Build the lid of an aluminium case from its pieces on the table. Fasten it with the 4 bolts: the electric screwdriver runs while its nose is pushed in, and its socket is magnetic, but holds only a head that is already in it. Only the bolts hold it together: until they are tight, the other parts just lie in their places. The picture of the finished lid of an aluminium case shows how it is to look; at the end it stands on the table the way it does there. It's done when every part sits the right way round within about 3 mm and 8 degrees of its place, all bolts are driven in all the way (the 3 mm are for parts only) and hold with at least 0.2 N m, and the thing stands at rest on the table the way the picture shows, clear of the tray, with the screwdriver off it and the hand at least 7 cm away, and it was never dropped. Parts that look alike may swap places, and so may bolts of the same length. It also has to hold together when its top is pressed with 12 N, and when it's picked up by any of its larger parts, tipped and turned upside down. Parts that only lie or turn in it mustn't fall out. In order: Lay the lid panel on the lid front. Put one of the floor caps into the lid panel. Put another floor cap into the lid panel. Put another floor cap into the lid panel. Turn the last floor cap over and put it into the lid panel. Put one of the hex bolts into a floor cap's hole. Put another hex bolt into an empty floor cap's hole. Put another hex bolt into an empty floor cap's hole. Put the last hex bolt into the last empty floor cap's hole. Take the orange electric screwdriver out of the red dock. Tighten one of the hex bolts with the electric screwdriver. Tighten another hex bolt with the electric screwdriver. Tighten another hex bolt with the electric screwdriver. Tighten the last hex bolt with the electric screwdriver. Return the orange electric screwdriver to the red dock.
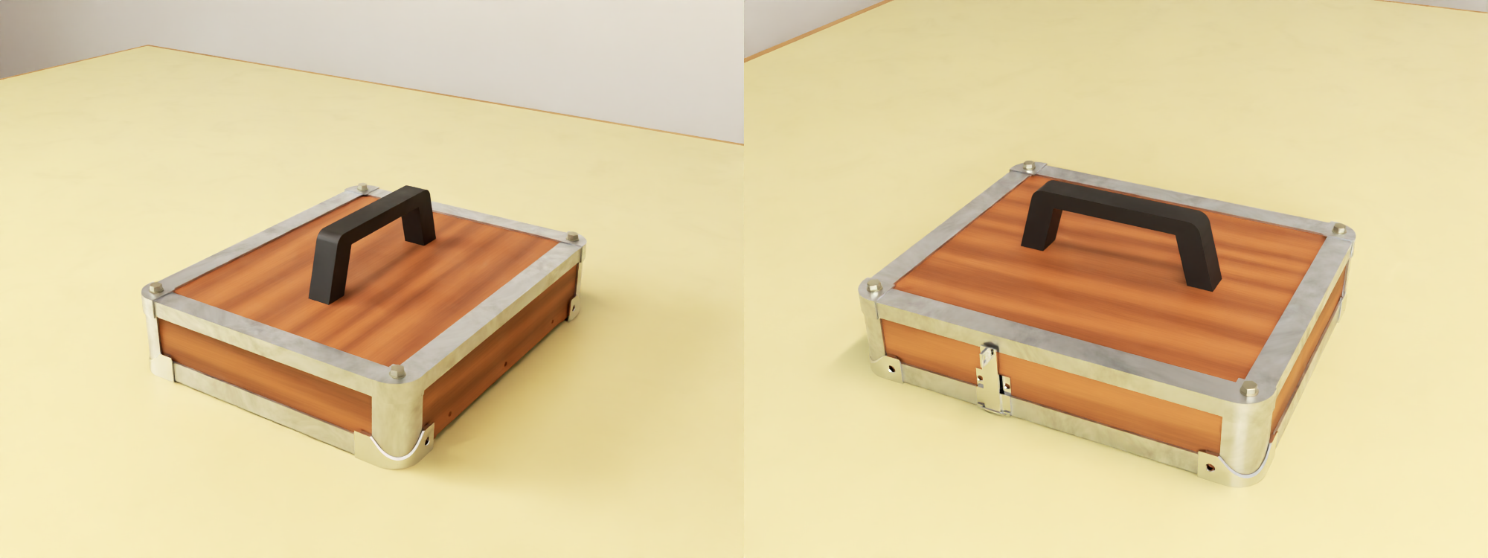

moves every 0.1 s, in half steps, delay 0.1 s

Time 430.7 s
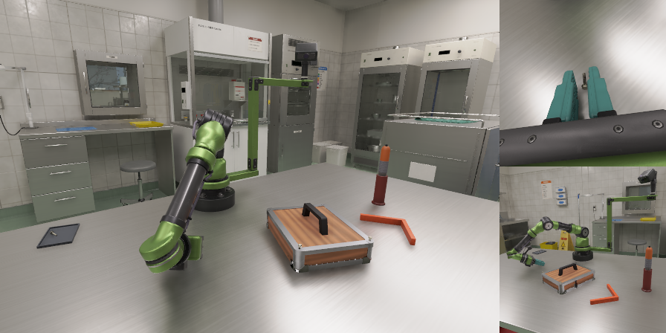C515 R463590405501547588600501498017e479515413

R500502502
hold
hold
hold
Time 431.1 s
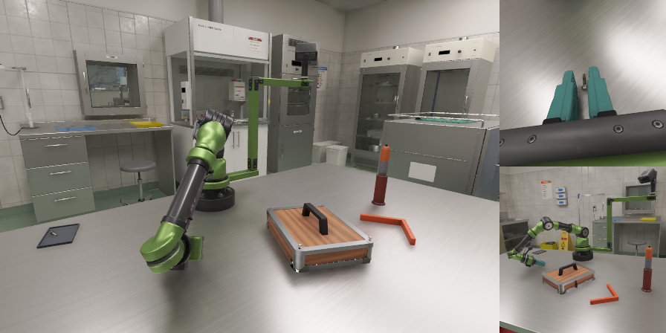C515 R463591406501547588600501498014e479515413

R500500500500500500497
hold
R500500500500500500497
hold
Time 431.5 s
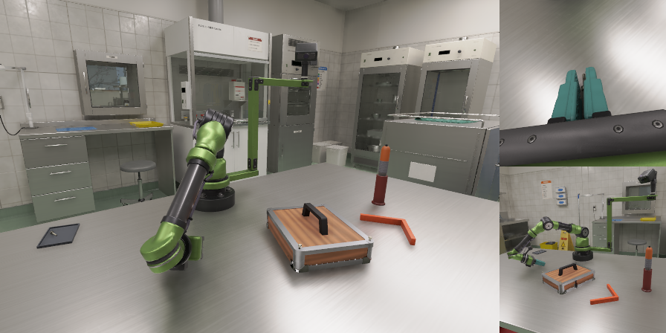C515 R463591406501547588600501498010e479515413

hold
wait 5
Re463486498
hold
hold
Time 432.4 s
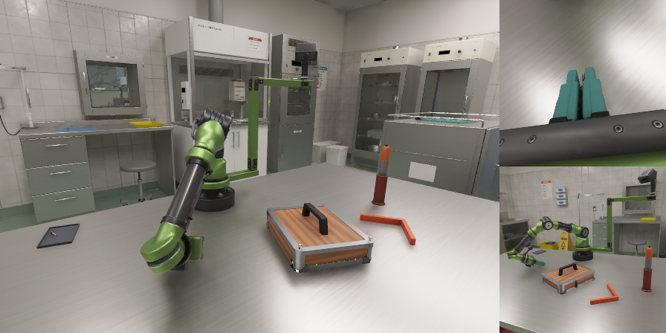C515 R463591406501547588600501498008e476514413

hold
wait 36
R500498500
R500490500
R502480500
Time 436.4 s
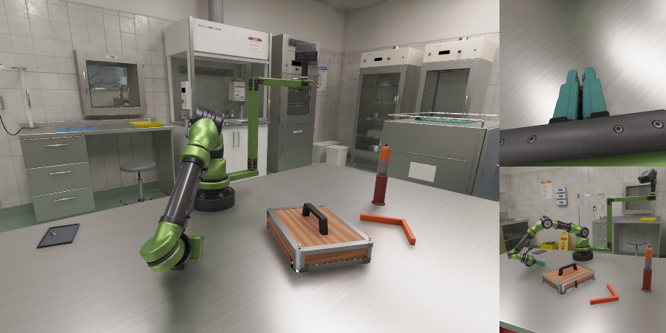C515 R463590406501547588600501498008e475513413

R509464503498498498500
R521452505493498495500
R544444511485498492500
R567440515478496487500
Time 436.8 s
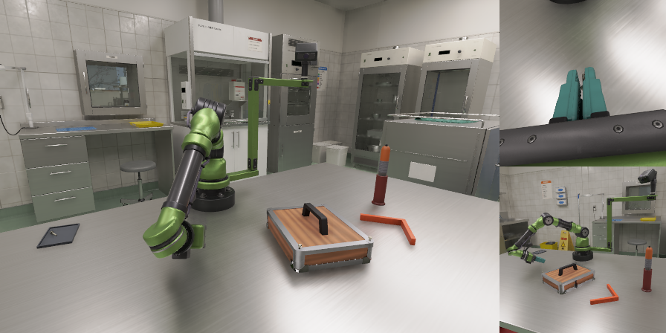C515 R466582407502550586600498499008e477502419

R580446519471494485500
R587456522469492483500
R591464525467492483500
R594468527465490484500
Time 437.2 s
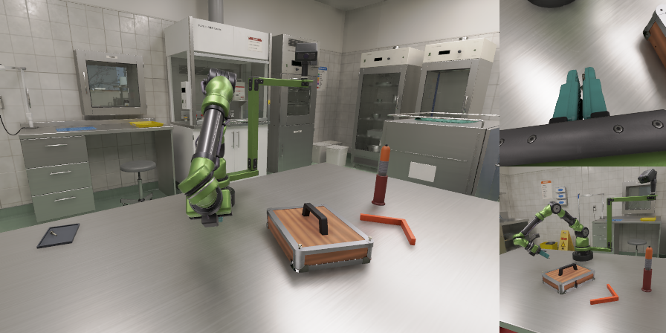C515 R484571411504568573599487506008e483484435

R592472531465490484500
R593476533465490484500
R593480537463488484500
R594482539461488486500
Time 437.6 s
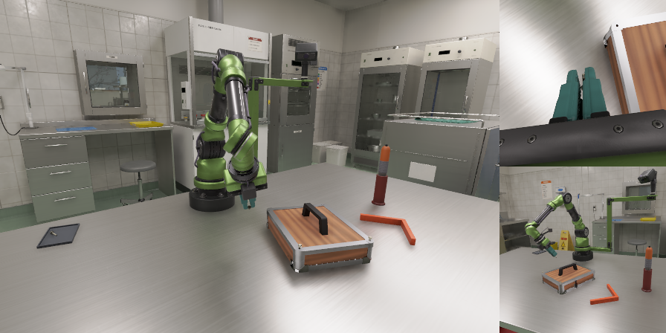C515 R505565418509585552596479519008e485472454

R592486543461486486500
R591490548461486486500
R589494550460486488500
R587496550460486490500
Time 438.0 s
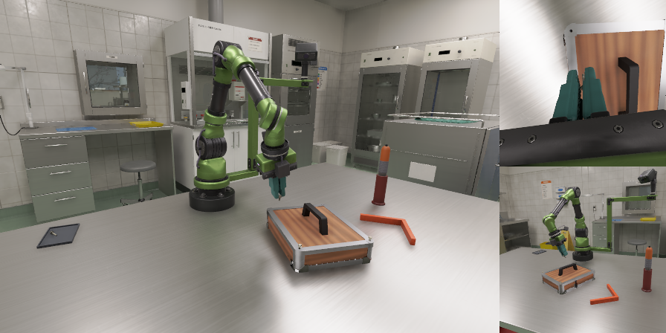C515 R523563427513595530592477533008e482466467

R586500553460484490500
R584506555458484493500
R581512558459486495500
R577518558461486494500
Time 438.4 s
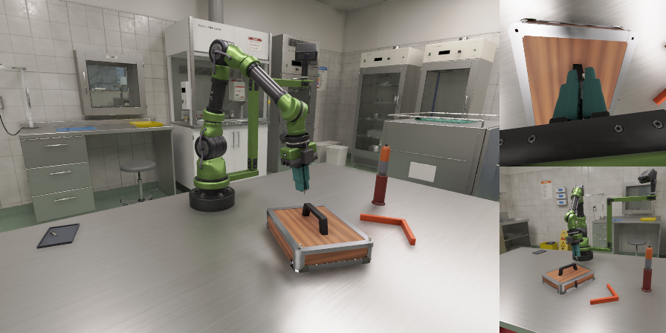C515 R542563438517599501585485550008e479464477

R570530557463486496500
R559538551469490497500
R536540535481494497500
R517536515491498497500
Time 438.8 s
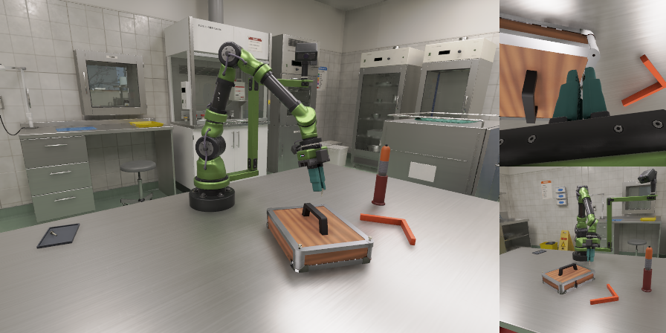C515 R558570452521594475579499561008e489466481

R505526505
R500516502
R500508500500500500500
hold
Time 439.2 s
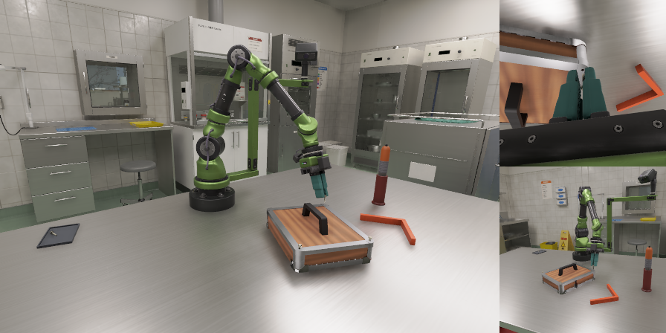C515 R559575453522594472579500562008e492467481

hold
hold
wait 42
R500502500498500502500
R500504500499500504500
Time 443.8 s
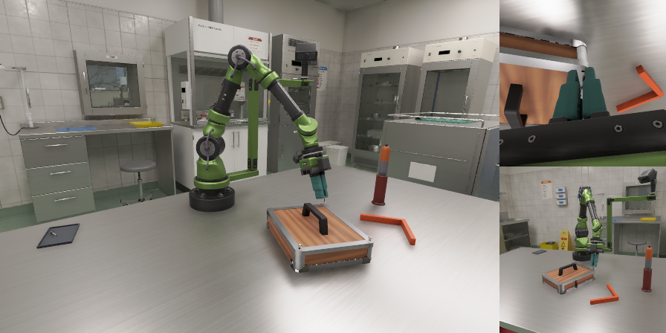C515 R559575453521594472579500562008e493467481

R500504500
R500504500
hold
R500502500
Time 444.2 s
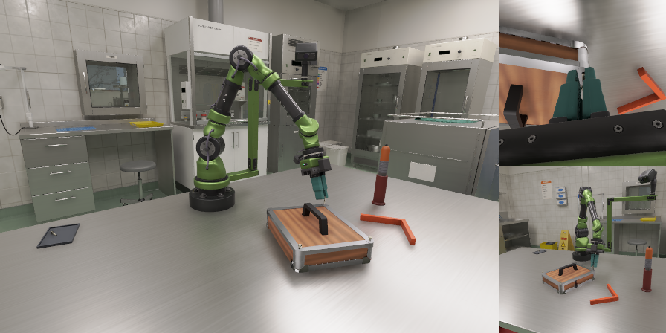C515 R559576453520594472579502562008e494467481

R500504500
hold
R500504500
R500506498
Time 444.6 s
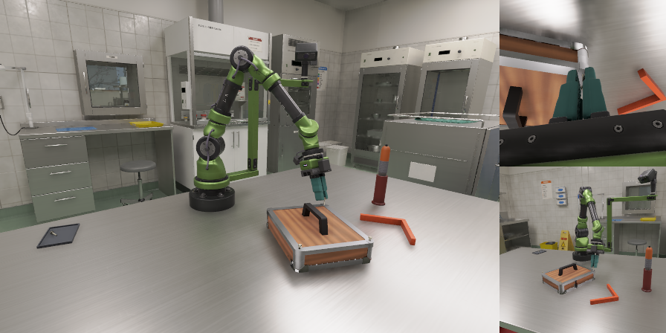C515 R559577453520594472579502562008e494467481

R500506498500500498500
R500506500
R500506500502500498500
R498506500
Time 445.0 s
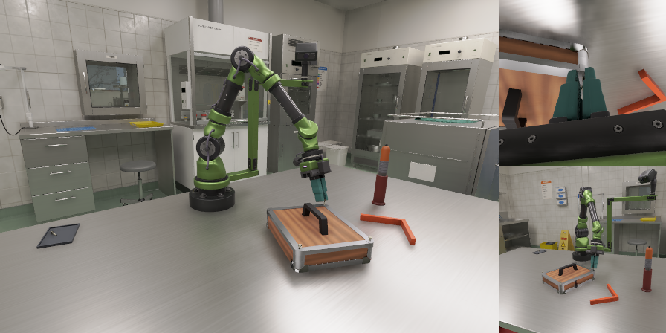C515 R559578453521594472579501562008e495468481

hold
R500500500
hold
hold
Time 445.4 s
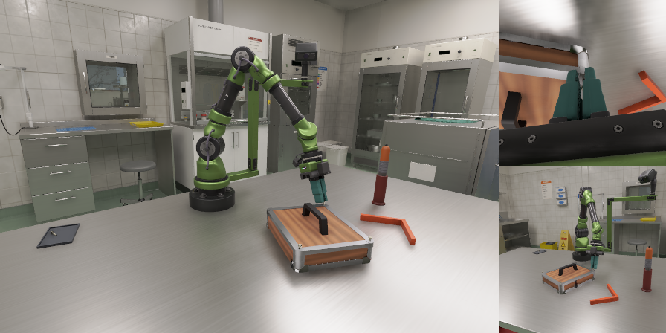C515 R559579453521594472579500562008e495468481

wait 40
R500500500500500500508
hold
hold
hold
hold
hold
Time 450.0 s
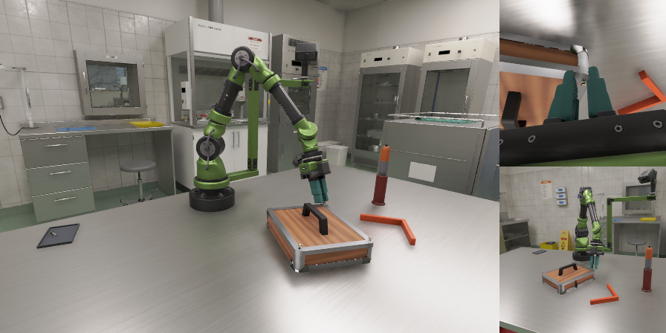C515 R559579453521594472579500562016e495468481

hold
hold
hold
hold
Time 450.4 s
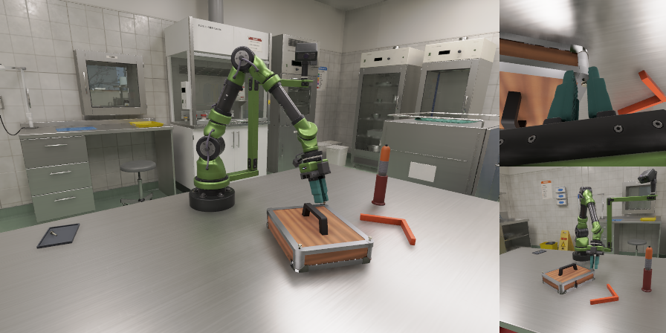C515 R559579453521594472579500562016e495468481

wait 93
R500498500
R500490500
R498480500500500498493
R491472495500502498500
R480468487502508500500
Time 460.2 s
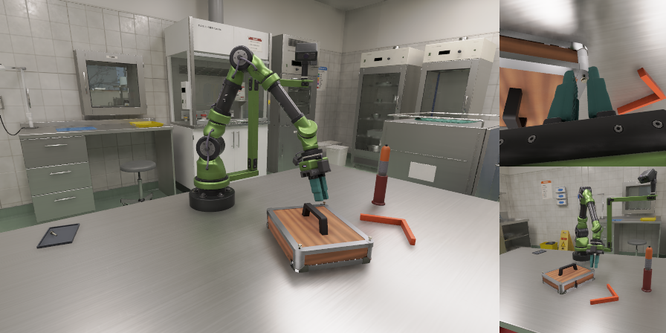C515 R559576453522594472579500562016e491466481

R457468475506518497500
R435472462509526494500
R418478457511532494500
R409484454511536494500
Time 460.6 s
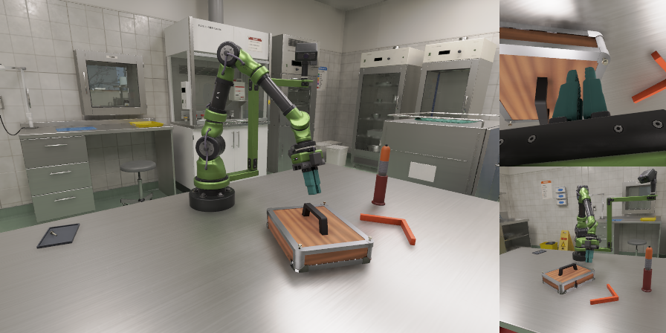C515 R547569446521594474587494549009e478463482

R407488455511538494500
R407490455512538496500
R406492457512536496500
R404494459511538494500
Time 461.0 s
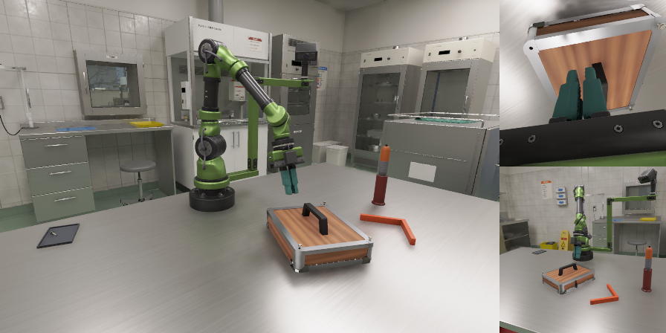C515 R527566436518596477597487522009e465462484

R404496461511538494500
R403496463510538496500
R401496466510540498500e462504514
R401496468510540498500
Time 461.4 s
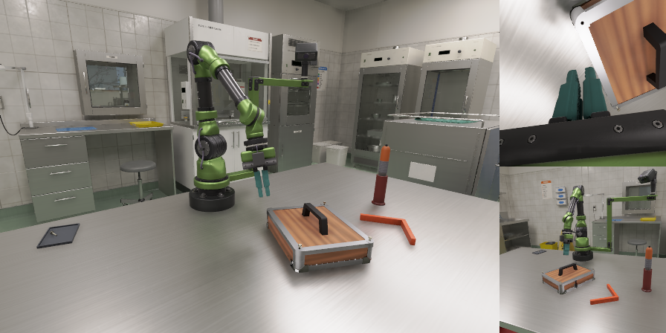C515 R508565429517596480598482496009e458462488

R402498470510538496500
R398500470510540496500
R398502472510540498500
R398504472510540500500
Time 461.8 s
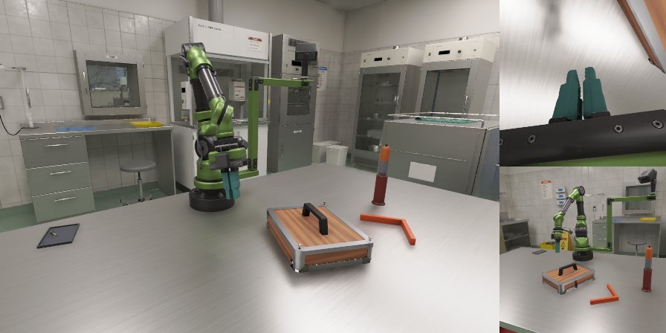C515 R484565422514598483590480462009e452463491

R397506477510540500500
R395504479508542499500
R395504479508542499500
R395506481508540501500
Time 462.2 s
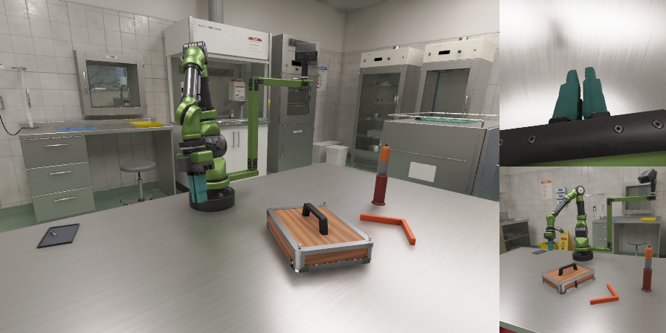C515 R464566418512598486576482438009e455463489

R396508485508540501500
R397508489508540501500
R395510491508540501500
R393512493508540501500
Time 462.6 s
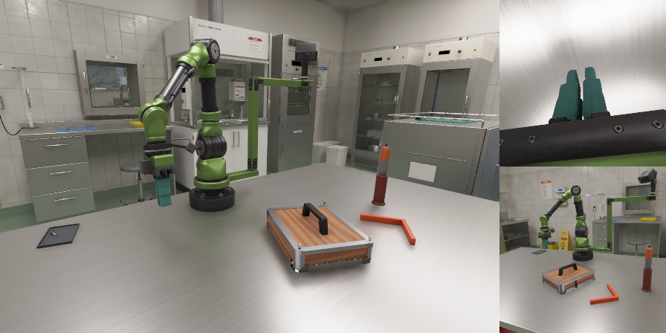C515 R441567415509599489553486417009e466463475

R394512497506540501500
R396510499507540503500
R399510501507540503500
R397512503506540501500
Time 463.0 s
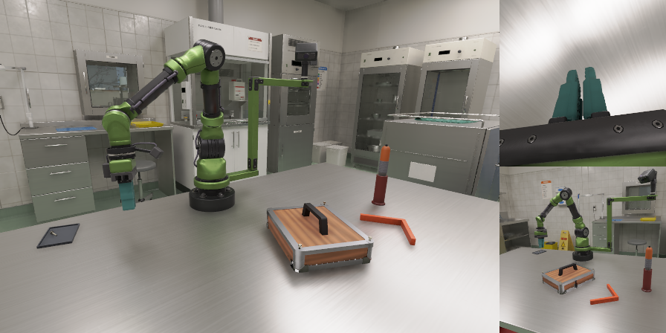C515 R418570414506600493525491404009e469469454

R398516507506540501500
R400518509505540503500
R400518509505540503500
R398520511505540503500
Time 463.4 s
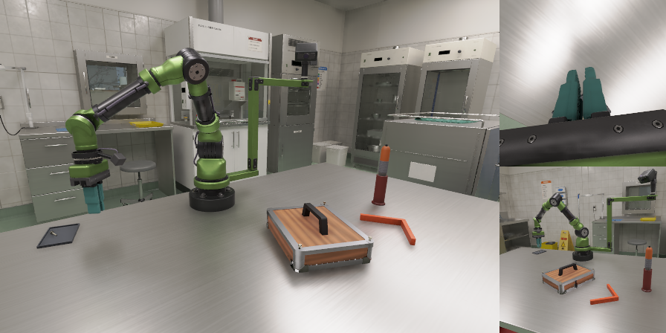C515 R395573416504600496495496400009e459479438

R401526514505538503500
R405530514505536503500
R417536514503532504500
R437538510503524504500e457558473
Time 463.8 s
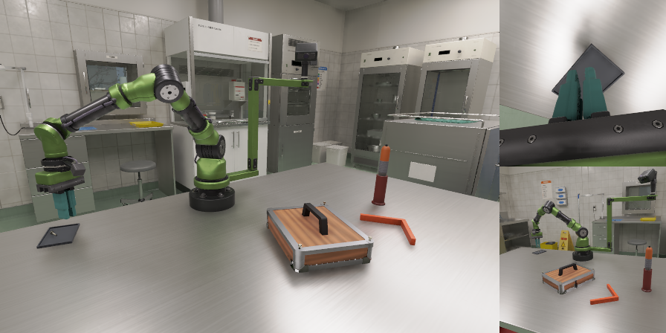C515 R371580419502600499464500407009e441494428

R463534506501514504500
R482524503500506502500e491532483
R494512501
R500504500500500502500
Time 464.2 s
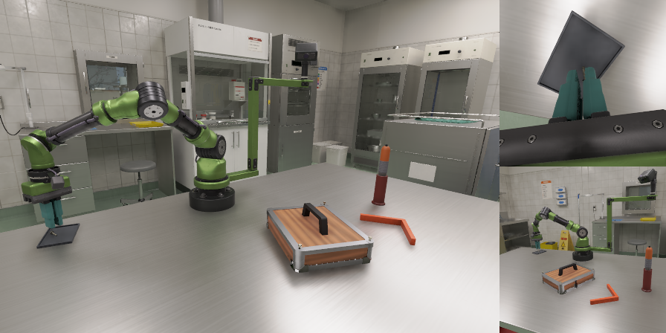C515 R364586421501600501455501411009e437502424

R500500498
hold
hold
hold
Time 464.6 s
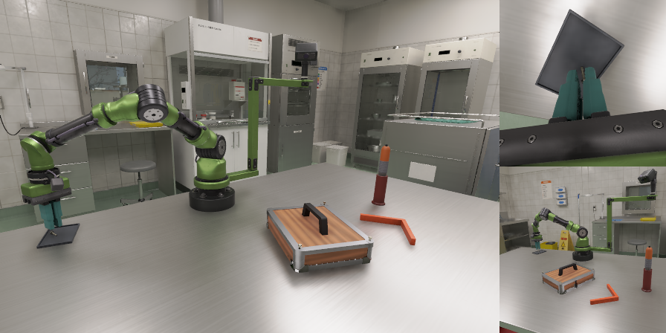C515 R364586420500600500455500411009e437502424

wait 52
R500502500
R500510502500504498500
R502518502
R502522500498502500500
R500522500
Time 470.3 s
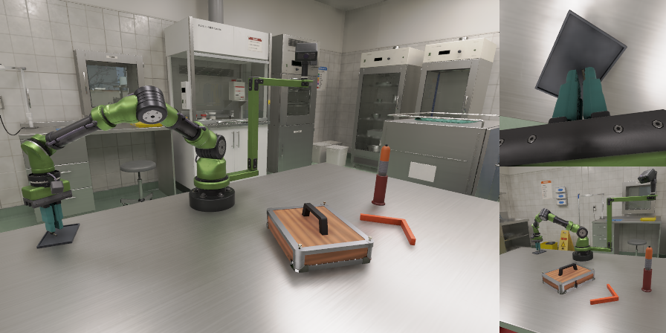C515 R364589420501600500453500412009e437503424

R498518500500500500500
R500512500
R500508500
R500506500500500500497
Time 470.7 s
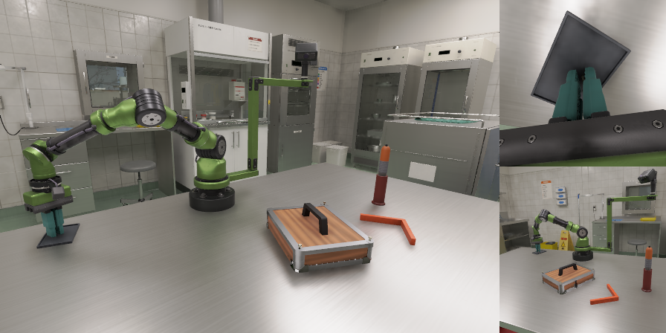C515 R364592420500600500453500412009e436504423

R500504500
hold
hold
R500500500500500500497
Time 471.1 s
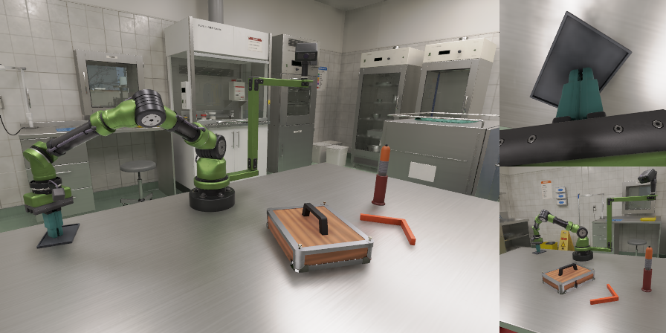C515 R364593420500600500453500412003e436505423

hold
hold
R500500500500500500506
hold
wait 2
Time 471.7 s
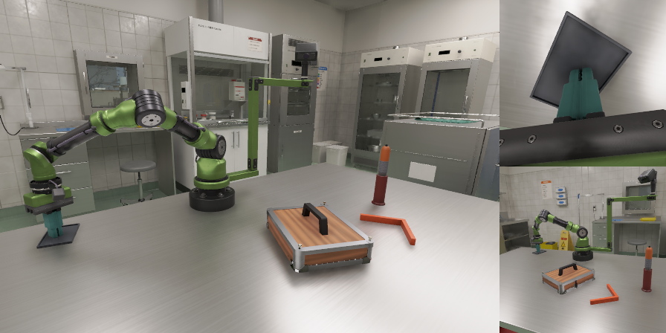C515 R364593420500600500453500412002e436505423

hold
hold
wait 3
Re484468527
hold
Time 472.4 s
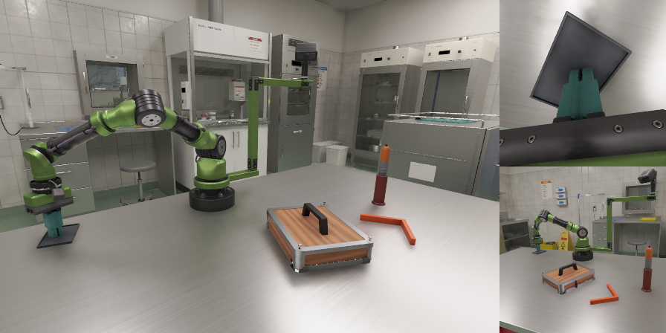C515 R364593420500600500453500412003e435502425

hold
hold
hold
R500494500
R500486500e508500497
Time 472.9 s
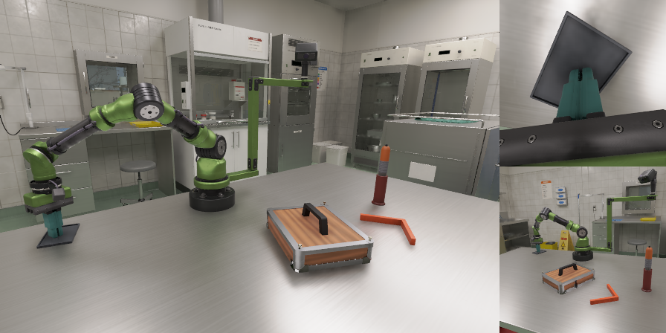C515 R364593420500600500453500412003e434501426

R508474499500496500500
R518462497500492500500
R542454495500480500500
R570456492500466500500
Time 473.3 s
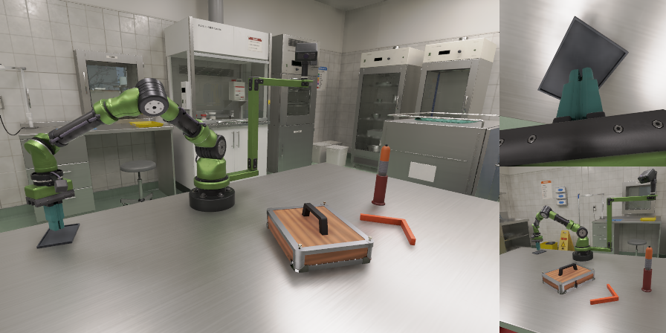C515 R369585420500600499460499408003e440495428

R585464490502458500500
R594474490502454498500
R600484490500452498500
R602490489500450498500
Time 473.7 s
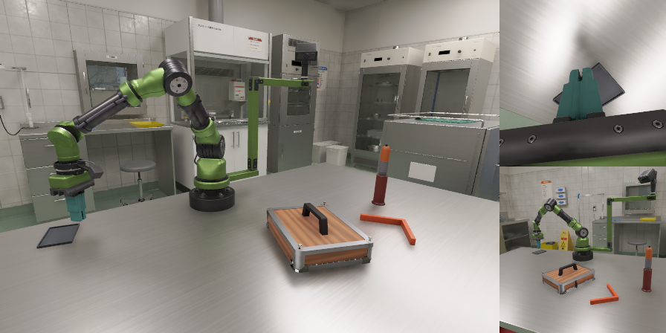C515 R386579418500600500488500401003e451485432

R602494489502450500500
R600498490502450500500
R600504490500450498500
R600510490500452498500
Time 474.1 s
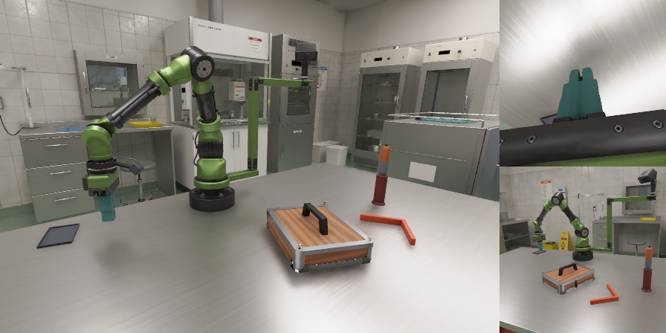C515 R411578415500600500531500405003e466474444

R600516490500452500500
R600520490500452500500e537488526
R594530490502454498500
R585540490502460498500
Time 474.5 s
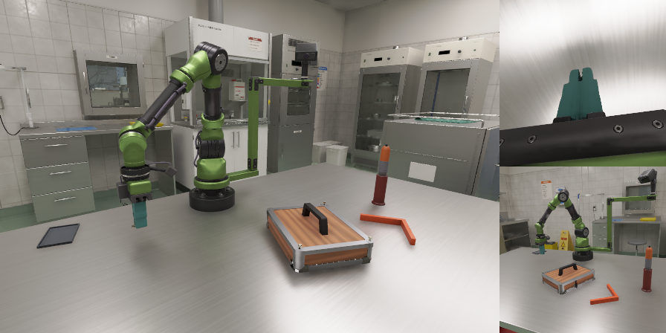C515 R433583413501600500563500422003e474471450

R562544494500470500500
R538544496498482500500
R518534497500492498500
R506522499500498498515
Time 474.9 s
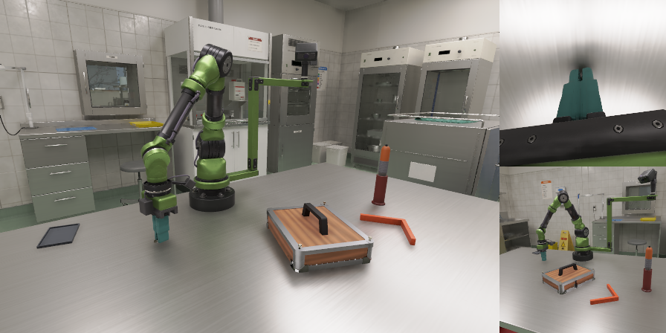C515 R442592411501600501574500433003e476474446

R502510500500500500514
hold
hold
hold
